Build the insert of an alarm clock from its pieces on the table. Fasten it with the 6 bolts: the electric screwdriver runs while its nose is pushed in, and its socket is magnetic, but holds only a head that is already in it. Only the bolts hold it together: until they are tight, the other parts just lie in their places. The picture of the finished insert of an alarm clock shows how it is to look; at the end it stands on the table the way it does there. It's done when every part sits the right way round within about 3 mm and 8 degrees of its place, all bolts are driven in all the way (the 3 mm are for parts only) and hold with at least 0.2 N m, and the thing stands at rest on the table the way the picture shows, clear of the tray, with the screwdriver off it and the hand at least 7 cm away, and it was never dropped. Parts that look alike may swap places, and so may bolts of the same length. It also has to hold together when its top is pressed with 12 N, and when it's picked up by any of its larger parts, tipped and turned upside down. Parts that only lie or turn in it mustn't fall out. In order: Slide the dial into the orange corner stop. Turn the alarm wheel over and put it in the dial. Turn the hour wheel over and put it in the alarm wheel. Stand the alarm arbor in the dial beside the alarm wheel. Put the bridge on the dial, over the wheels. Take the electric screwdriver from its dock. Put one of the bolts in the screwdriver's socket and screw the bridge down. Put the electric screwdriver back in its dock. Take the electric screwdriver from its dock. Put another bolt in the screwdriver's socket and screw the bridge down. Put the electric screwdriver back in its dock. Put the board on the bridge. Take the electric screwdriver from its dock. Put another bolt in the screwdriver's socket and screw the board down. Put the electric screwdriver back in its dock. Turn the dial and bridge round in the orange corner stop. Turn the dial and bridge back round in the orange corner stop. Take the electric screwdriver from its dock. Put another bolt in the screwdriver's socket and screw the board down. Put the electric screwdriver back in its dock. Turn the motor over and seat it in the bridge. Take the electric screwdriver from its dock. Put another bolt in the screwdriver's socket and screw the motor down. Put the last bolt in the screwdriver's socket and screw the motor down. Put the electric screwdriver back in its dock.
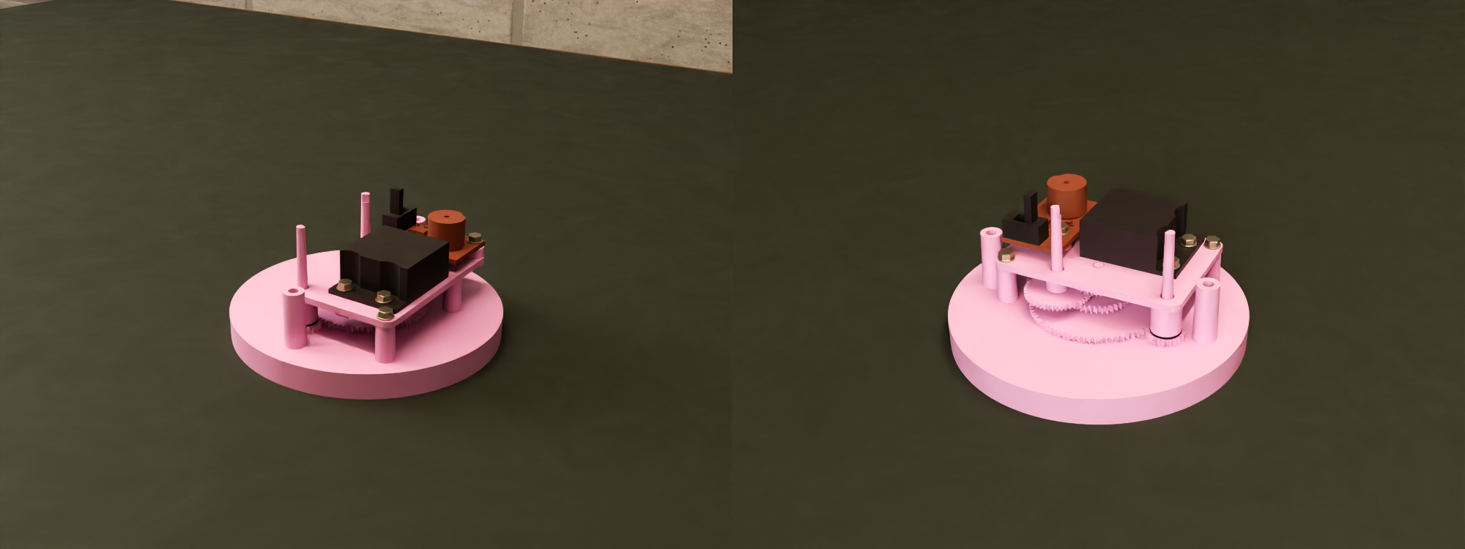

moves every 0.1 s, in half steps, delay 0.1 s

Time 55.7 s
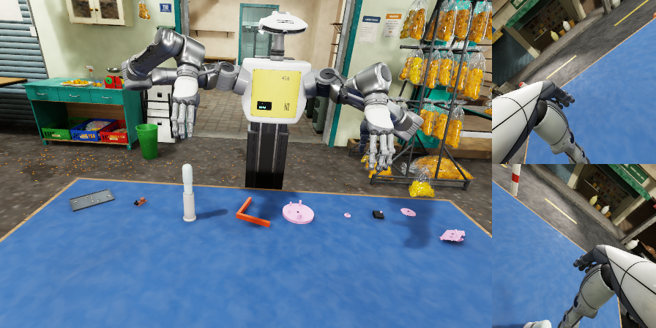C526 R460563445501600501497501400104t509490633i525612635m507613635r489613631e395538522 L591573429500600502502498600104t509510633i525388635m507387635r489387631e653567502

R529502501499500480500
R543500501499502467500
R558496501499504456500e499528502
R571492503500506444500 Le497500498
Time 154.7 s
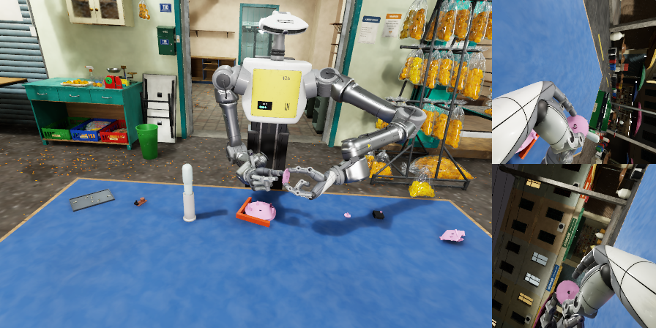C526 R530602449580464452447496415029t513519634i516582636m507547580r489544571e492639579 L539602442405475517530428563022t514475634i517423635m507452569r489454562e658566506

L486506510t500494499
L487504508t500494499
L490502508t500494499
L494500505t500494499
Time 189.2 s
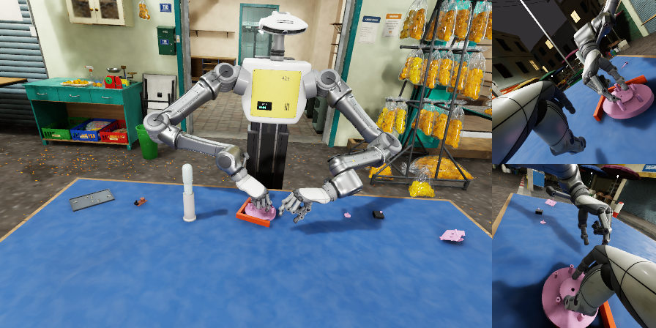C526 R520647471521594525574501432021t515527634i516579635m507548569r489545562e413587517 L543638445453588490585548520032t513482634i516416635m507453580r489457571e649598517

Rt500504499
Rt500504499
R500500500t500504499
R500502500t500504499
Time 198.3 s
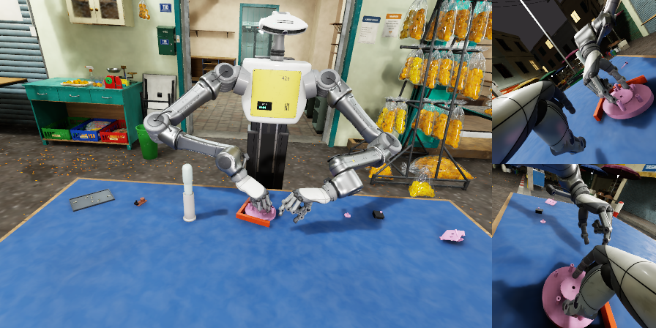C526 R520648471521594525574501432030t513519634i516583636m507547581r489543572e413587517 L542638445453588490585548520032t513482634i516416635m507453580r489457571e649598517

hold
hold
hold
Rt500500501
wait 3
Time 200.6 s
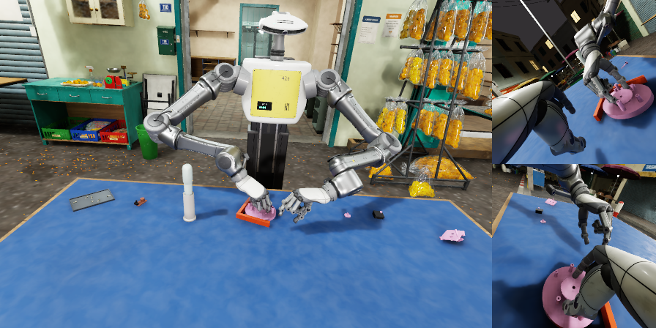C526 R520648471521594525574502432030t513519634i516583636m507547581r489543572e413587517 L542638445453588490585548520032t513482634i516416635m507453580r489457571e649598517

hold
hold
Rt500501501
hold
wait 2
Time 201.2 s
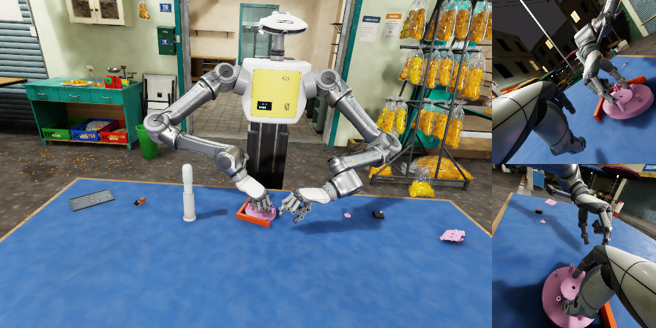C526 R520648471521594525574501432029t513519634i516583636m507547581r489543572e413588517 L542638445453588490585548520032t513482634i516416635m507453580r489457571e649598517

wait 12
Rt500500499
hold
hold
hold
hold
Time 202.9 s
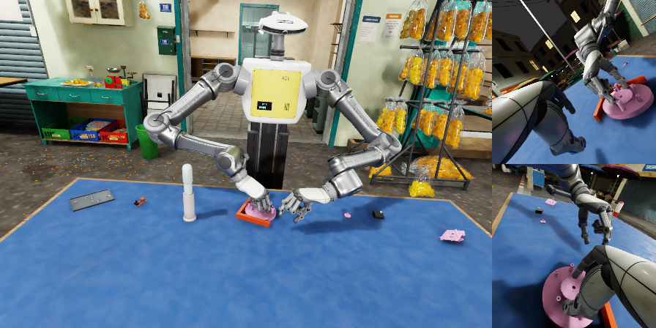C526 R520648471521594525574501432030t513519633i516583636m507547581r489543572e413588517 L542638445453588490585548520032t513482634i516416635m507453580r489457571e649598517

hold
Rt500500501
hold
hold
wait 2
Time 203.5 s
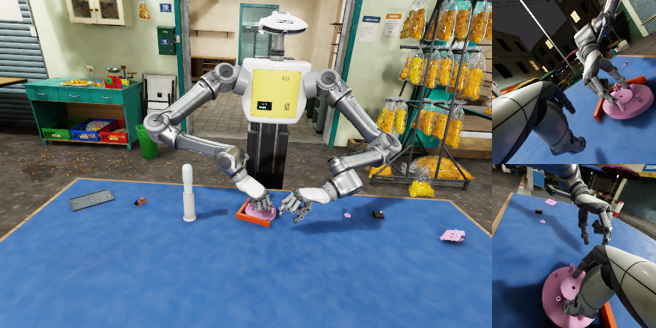C526 R520648471521594525574502432029t513519634i516583636m507547581r489543572e413587517 L543638445453588490585548520032t513482634i516416635m507453580r489457571e649598517

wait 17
Rt500500499
hold
hold
hold
hold
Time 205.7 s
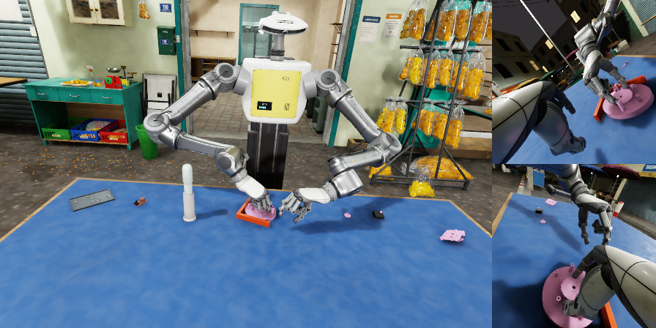C526 R520648471521594525574501432030t513519633i516583636m507547581r489543572e413588517 L542638445453588490585548520032t513482634i516416635m507453580r489457571e649598517

hold
Rt500501501
hold
hold
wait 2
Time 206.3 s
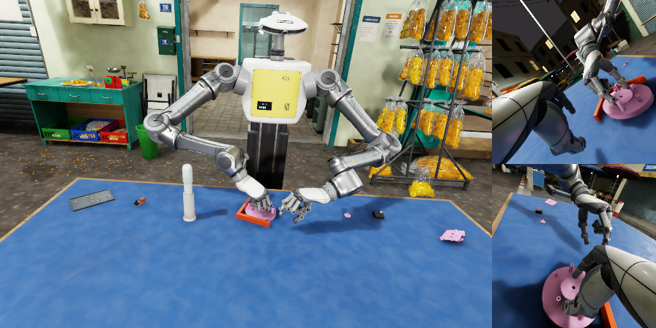C526 R520648471521594525574502432029t513520634i516583636m507547581r489543572e413587517 L542638445453588490585548520032t513482634i516416635m507453580r489457571e649598517

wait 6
R502500501503500502500
R500498500505500506500
R501498498505500506500
hold
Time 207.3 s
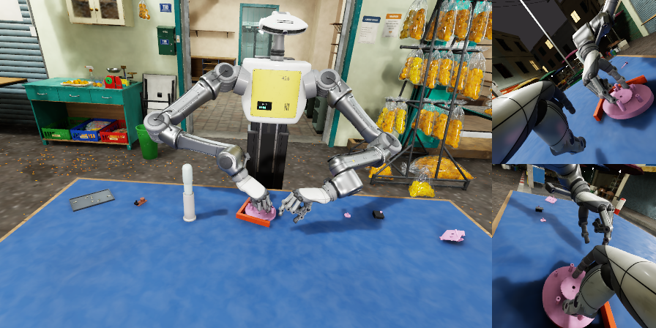C526 R520648471519594528573505432029t513520634i517582636m507547581r489543572e414586516 L543638445453588490585548520032t513482634i516416635m507453580r489457571e649598517

R500500503t500499500
hold
R499498504
Ri499500499
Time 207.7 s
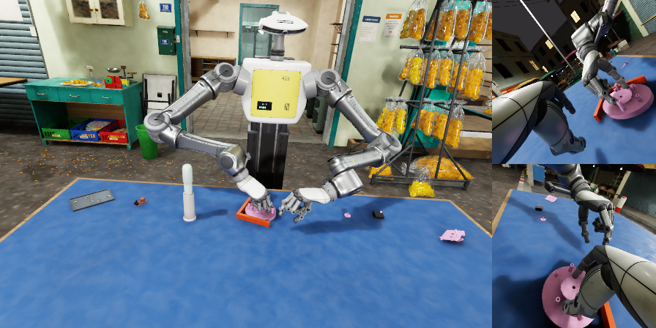C526 R520648471518594528573506432030t513519634i516582636m507547581r489543572e414586515 L542638445453588490585548519032t513482634i516416635m507453580r489457571e649598517

hold
hold
hold
Ri500500501
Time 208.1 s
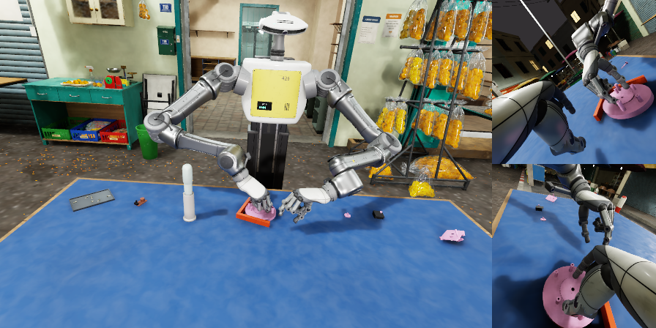C526 R520648471518594529573507432030t513519634i516582635m507547581r489543572e414586515 L543638445453588490585548520032t513482634i516416635m507453580r489457571e649598517

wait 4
Ri501499500
hold
Ri500499499
hold
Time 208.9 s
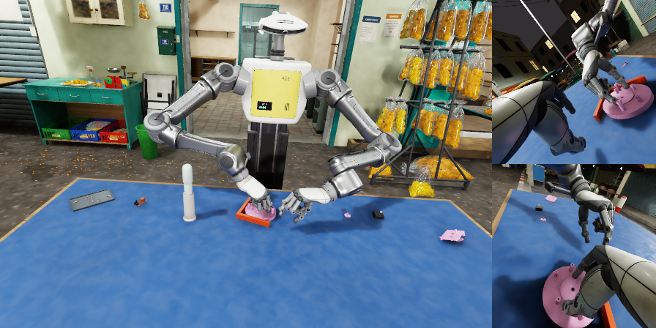C526 R520648471518594528573506432030t513519634i517582636m507547581r489543572e414586515 L543638445453588490585548520032t513482634i516416635m507453580r489457571e649598517

hold
hold
hold
Ri500501501
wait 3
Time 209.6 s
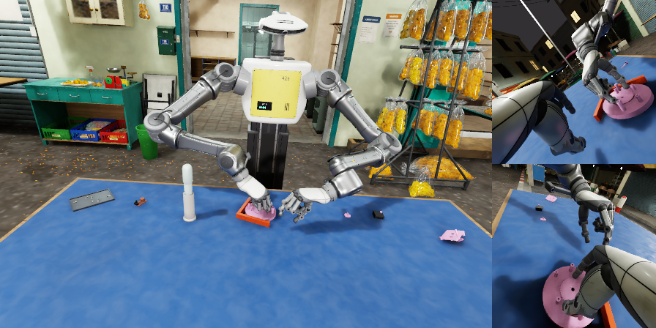C526 R520648471518594529573507432030t513519634i516583636m507547581r489543572e414586515 L543638445453588490585548520032t513482634i516416635m507453580r489457571e649598517

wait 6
Ri500499499
hold
hold
hold
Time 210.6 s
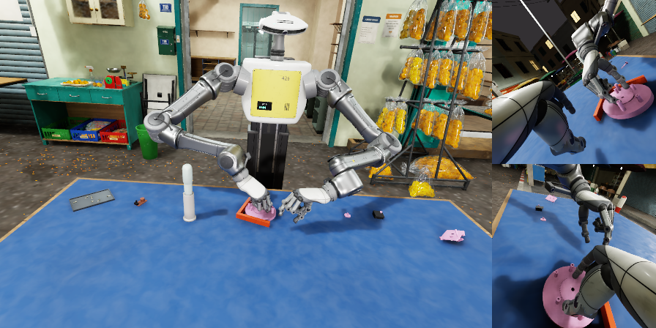C526 R520648471518594529573507432029t513519634i516582635m507547581r489543572e414586515 L543638445453588490585548520032t513482634i516416635m507453580r489457571e649598517

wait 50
Lt500503501i500495501
Lt498512501i500486501
Lt497521500i500478500
Lt496523498i500478498
Lt497517498
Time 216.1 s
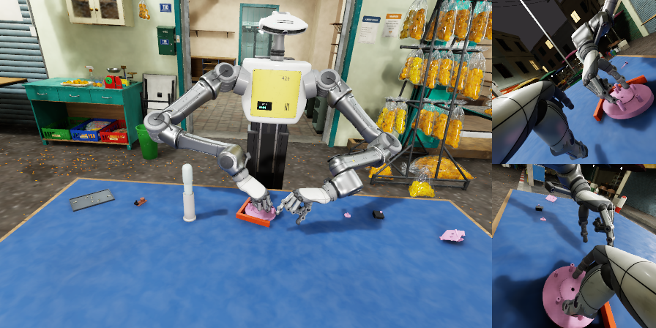C526 R520648471518594529573507432029t513519634i516582635m507547581r489543572e414586515 L543638445453588490585548520057t511498635i516397636m507453580r489457571e649598517

hold
hold
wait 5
R499492502 L507498505501498498500t501494501i500503501
R499482502 L519500508502494497500t501490501i500507501
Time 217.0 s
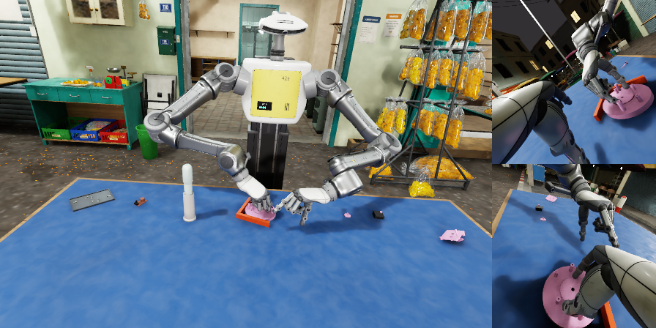C526 R520648471518594529573507432029t513519634i516582635m507547581r489543572e414586515 L543638445453588490585548520074t509511633i516388634m507453580r489457571e649598517

R499464502 L539502518505488493500t502488501i500510501
R499444502 L563504529506482487500t502489500i500510500
R499446502 L579504533509478484500t502490498i500509500
R499472502 L587504536510476482500t502490494i500510496
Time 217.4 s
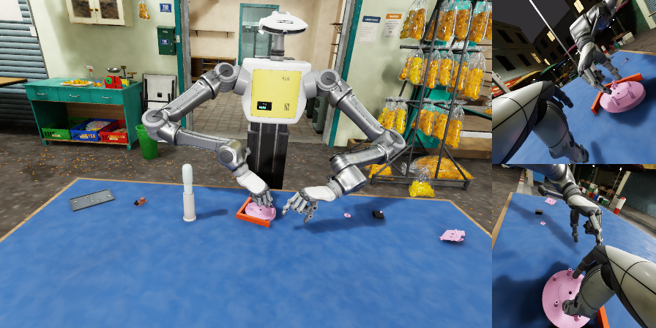C526 R519640471518594528573506432029t513519634i516582635m507547581r489543572e413582514 L551639448459590489586543528056t511498634i516399636m507453580r489457571e656595522

L590508536511474481500t502490491i500511493
R500498500 L588510537511474481500t503490490i500510490
L589510540511474481500t502490493i500509491
L589510543509474480500t502490497i501509495
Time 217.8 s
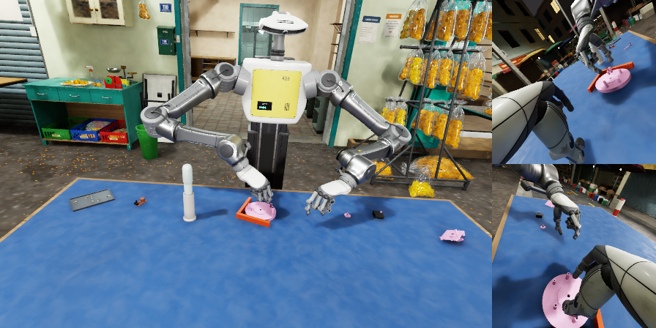C526 R519637471518594529573506432029t513519634i516582635m507547581r489543572e412580513 L571641455474596490583528548035t514484625i516413629m507453580r489457571e667592536

L591512541509474480500i501510498
L589512540511476481500i501505500
L584512537511476481500t500498500i500505500
L576510534510478482500t500497500i500503500
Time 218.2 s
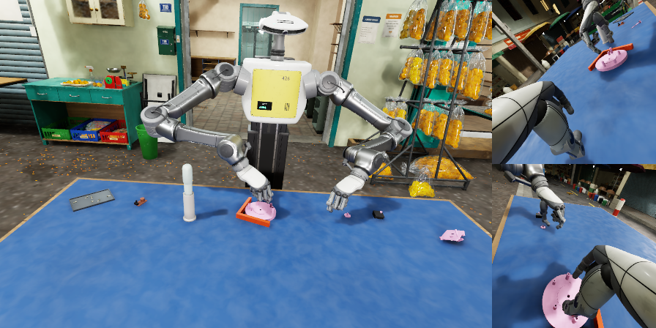C526 R519637471518594529573506432029t513519634i516582635m507547581r489543572e412580513 L592644464489599494575513565020t516475622i517424623m507453580r489457571e675588550

L561506528508482486500t499505501i500501500
L539502520504490491500t500500499i501506499m500500498r500499498
L519500511502496494500t500498499i501506499m500500496r500500497
L507498505502498497500r500500497
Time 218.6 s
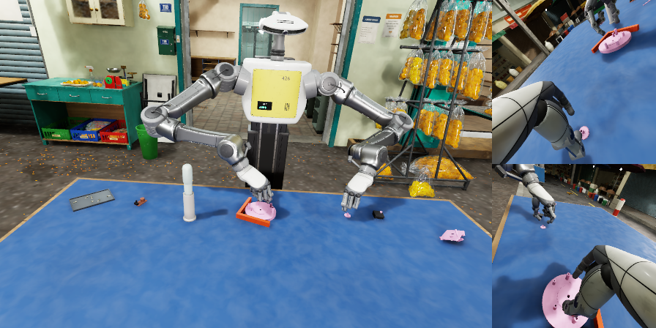C526 R519637471518594529573507432029t513519634i516582635m507547581r489543572e412580513 L605646470499600498567502574020t515476623i518427623m507453580r489457571e680584558

Lt500496499i500503499m500500497r500500497
Lt500498501i499496501m500500502r500500503
Lt500499501
Lr500500503
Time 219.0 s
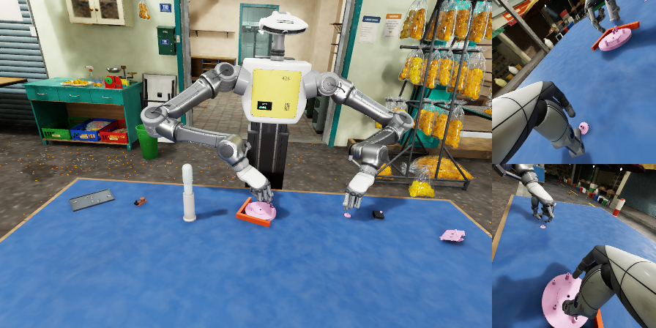C526 R519637471518594529573507432029t513519634i516582635m507547581r489543572e412580513 L606646470500600499566500575013t516471621i518432623m507453576r489457568e680584558

Lm500500502
Lm500500502
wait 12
L499500502
L499504502
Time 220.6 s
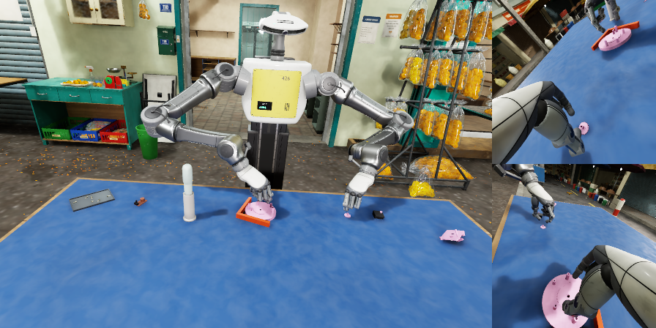C526 R519637471518594529573507432029t513519634i516582635m507547581r489543572e412580513 L606646470500600499566500575015t516471623i518427624m507453580r489457571e680584558

L500510503499500502500
L502520504
L502526504496500502500
L501526506
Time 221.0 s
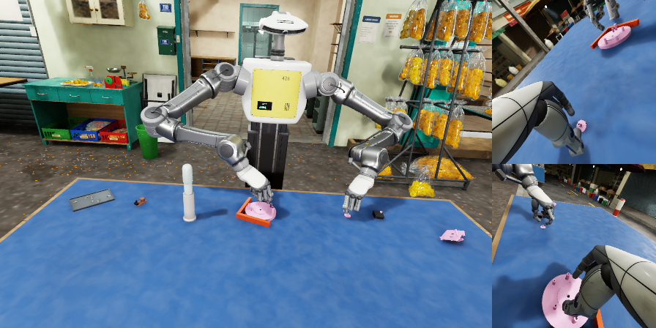C526 R519637471518594529573507432029t513519634i516582635m507547581r489543572e412580513 L607649470499600499566501575015t516471623i518427624m507453580r489457571e679585559

L499520504
L499512502
L499508502
L500504500
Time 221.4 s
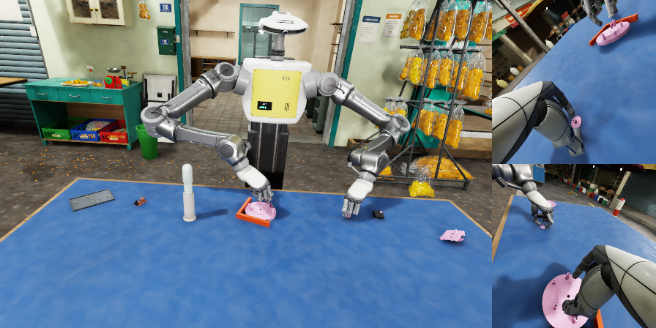C526 R519637471518594529573507432029t513519634i516582635m507547581r489543572e412580513 L607653471499600498566503575015t516471623i518427624m507453580r489457571e678588561

hold
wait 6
L497498500
L496498499
hold
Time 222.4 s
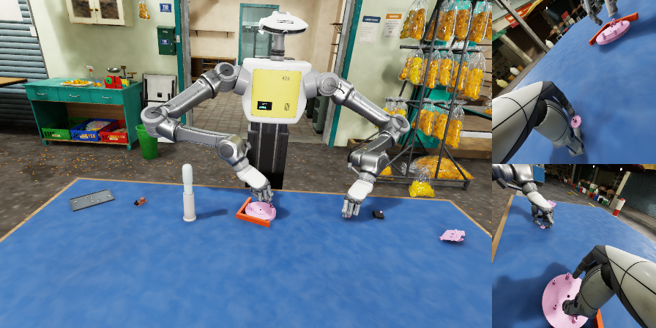C526 R519637471518594529573507432029t513519634i516582635m507547581r489543572e412580513 L607654471499600498566503575015t516471622i518427624m507453580r489457571e678588561

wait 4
Lt500499499
L500500500
hold
L499500502
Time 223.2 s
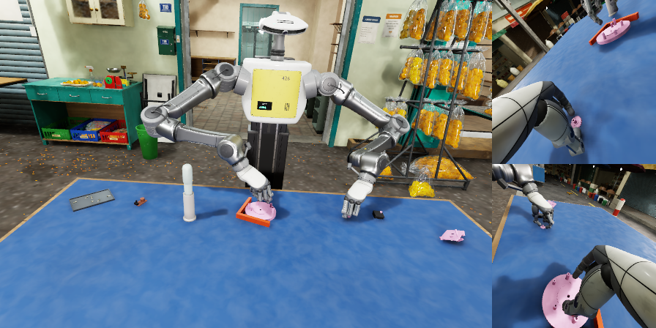C526 R519637471518594529573507432029t513519634i516582635m507547581r489543572e412580513 L607654470499600498566503575014t516470622i518428624m507453580r489457571e678589560

Lt500501501
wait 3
Lt500497500i500504500
Lt501496500i501505500
Li501505500
Lt501496500i501505500
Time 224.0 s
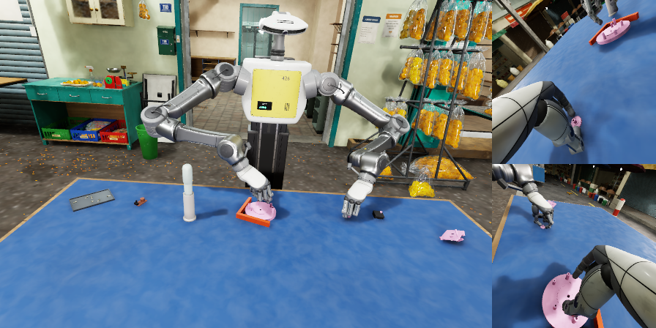C526 R519637471518594529573507432029t513519634i516582635m507547581r489543572e412580513 L607654470499600498566503575009t517467622i518431624m507453580r489457571e678589560

Lt500496500i500505500
Lt500499500i500501499
Lt500496499i500503498m500500498r500500498
Li501504498m500500496r500500497
Lt500495499i501505498r500500497
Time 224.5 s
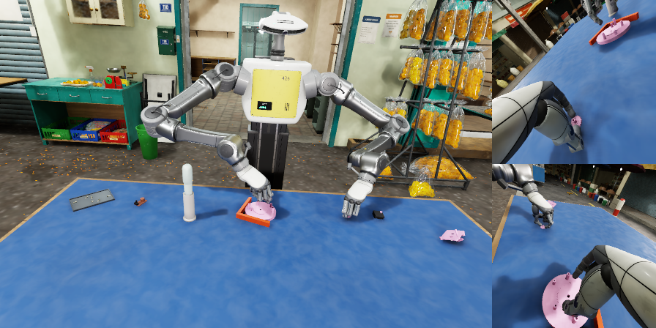C526 R519637471518594529573507432029t513519634i516582635m507547581r489543572e412580513 L607654470499600498566503575007t517466622i518432623m507453579r489457570e678589560

Lm500500497r500500497
Lm500500497r500500497
Lt500496499m500500497r500500497
Lm500500497r500499497
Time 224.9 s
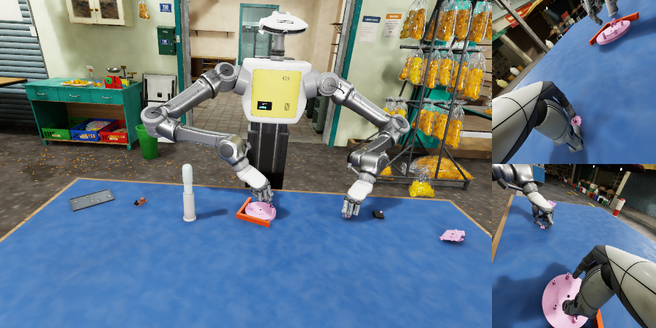C526 R519637471518594529573507432029t513519634i516582635m507547581r489543572e412580513 L607654470499600498566503575007t517466622i518432623m507453575r489456566e678589560

Lm500500497r500499497
Lm500500497
Lm500499498r500499498
Lm500499498
Lr500499499
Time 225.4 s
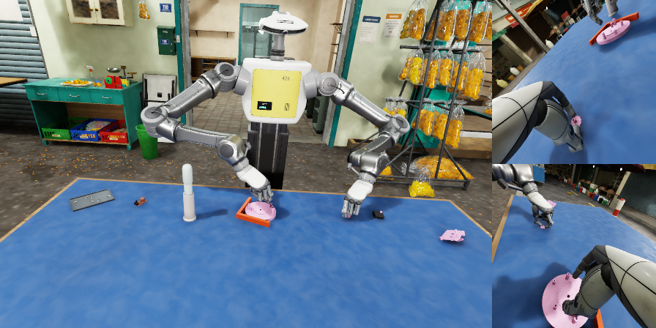C526 R519637471518594529573507432029t513519634i516582635m507547581r489543572e412580513 L607654470499600498566503575008t517466622i518432623m507452570r489455562e678589560

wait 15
Lt500495499
hold
hold
hold
Ri500501501
Rt500497500i500505501
Rt498489501i499514502
Rt497479500i500523500
Rt496475499i500524498
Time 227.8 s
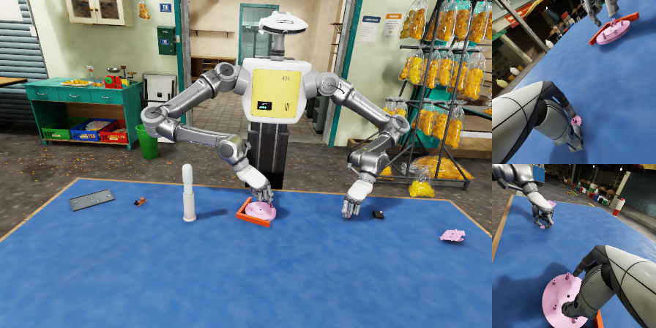C526 R519637471518594529573507432041t512512635i516592637m507547581r489543572e412580513 L607654470499600498566503575008t517466622i518432623m507452569r489454562e678589560

Rt497481498i501516497
hold
hold
hold
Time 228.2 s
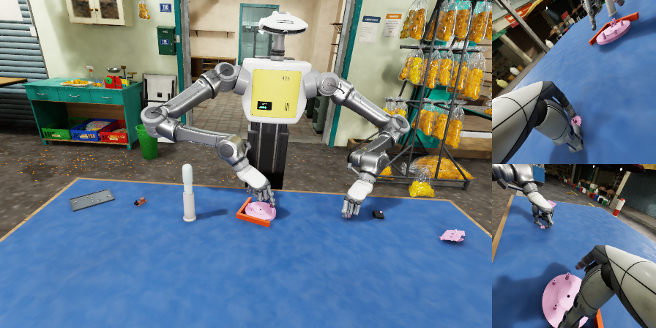C526 R519637471518594529573507432072t509490633i517609635m507547581r489543572e412580513 L607654470499600498566503575008t517466622i518432623m507452569r489454562e678589560

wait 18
Li501505499
hold
Rt500502501i499502500
R503498502503500500500t501507501i500498500 L499498502t501495498
R508494506507502497500t502510501i500494500 L499492502
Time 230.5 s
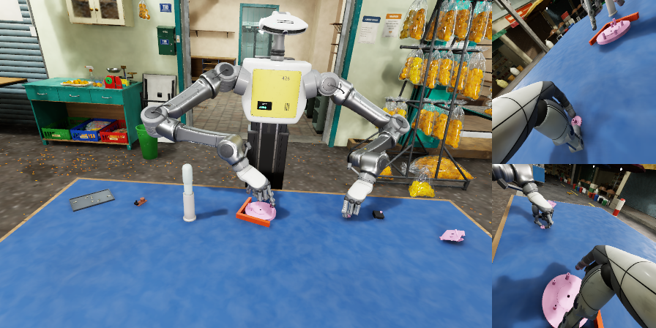C526 R519637471518594529573507432072t509490633i516609635m507547581r489543572e412580513 L607654470499600497566503575008t517466622i519433624m507452569r489454562e678589560

R516490509513504495500t502510500i500491500 L496484499500500503500
R522488513522508493500t501506499i500490500 L492476497501498508500i500505498
R526488516527510490500t501504499i500490498 L486470492502496518500
R528486512530512489500t501506500i500490495 L476464488502492526500
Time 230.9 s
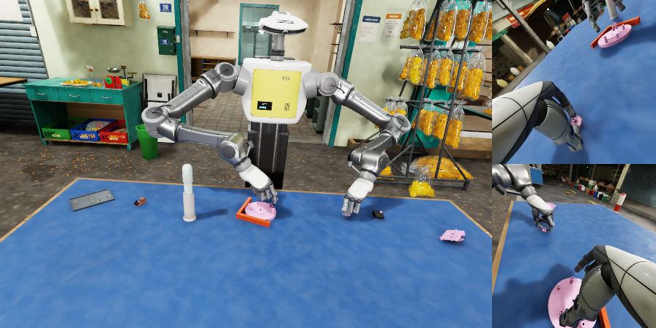C526 R523635473522590537571511431056t511501634i516599635m507547581r489543572e414580511 L606651470496600498565504575008t517466622i518432624m507452569r489454562e678587560

R528486509531514490500t502509496i500490491 L469462485503488531500
R528486509531516490500t503511493i500490490 L466464486503488534500
R525486506530516492500t503511490i501490494 L469466485503488534500
R523484502530516492500t503510492i501490497 L468470487502486536500
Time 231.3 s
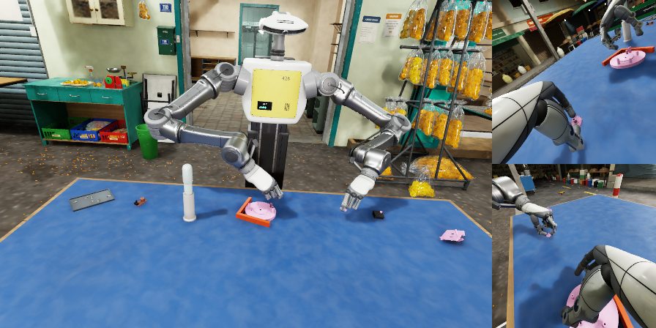C526 R530632476533577554565522428039t512511630i516585626m507547581r489543572e417581509 L599644466474597499557516580008t517466622i518432624m507452569r489454562e678587560

R521482498530518492500t502510495i501490499 L468470487504486537500
R519480497529520493500t501508498i500494500 L466468489504486537500
R518478495528520495500i500497500e511498491 L465468488502488536500i501506498
R519476491529522493500t501504500 L465470488502488536500
